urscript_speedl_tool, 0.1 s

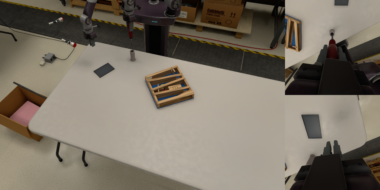R -444 1180 1457, 0 100 0, -77 0 64, 12. L -136 1053 1475, -4 100 -2, -51 0 86, 34. Base. Camera 1372, -3 78 62, 100 4 0

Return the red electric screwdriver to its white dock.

speedl(in_tool([0.004, -0.002, 0.002, 0.00, 0.00, 0.00]), a=5) # right
rq_move(223) # right
speedl(in_tool([0.003, -0.004, 0.002, 0.00, 0.00, 0.00]), a=5) # left
rq_move(188) # left
set_base([0.000, 0.000, 0.00])
